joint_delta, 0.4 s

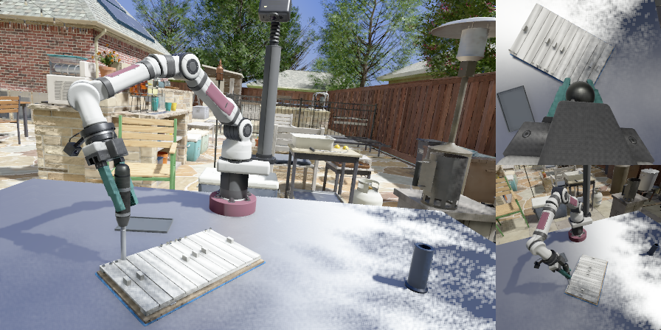R joints 37 48 67 -1 90 -145, 439 -206 156, 13 42 -90, 95 -30 0, 31. Camera 1064 57 396, -98 -1 -21, -3 100 7

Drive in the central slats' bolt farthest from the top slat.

R500486500492512500469
